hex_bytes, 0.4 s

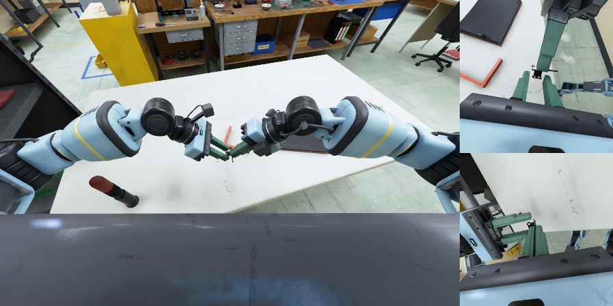R 15 387 262, -70 71 0, 71 70 0, 1. L -17 395 268, 70 71 0, 1 0 -100, 27. Base. Head 0 56. Camera 1361, 0 83 56, 100 0 0

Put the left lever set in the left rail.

800800800800800800FFF7EF7F373F7FE7E37FE9D6800800800800800
